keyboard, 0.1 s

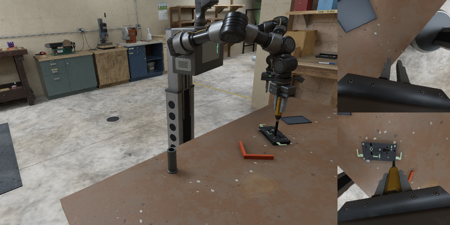R 505 423 993, 3 100 1, 35 0 -94, 28. L 645 483 1442, 0 100 0, -87 0 49, 16. Base. Camera 624, -2 39 92, 100 5 0

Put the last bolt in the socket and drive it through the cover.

R> x28
